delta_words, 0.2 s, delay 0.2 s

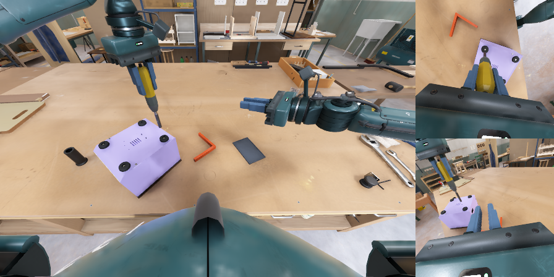R 116 227 367, -82 19 55, 56 1 83, 15. L -169 180 372, 0 100 0, -56 0 -83, 29. Base. Head 0 46. Camera 549, 0 72 69, 100 0 0

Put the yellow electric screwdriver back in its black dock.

R up 49 near 1 L right 1 up 51 near 1 tipaway 0 close 29 B500500500 E500499
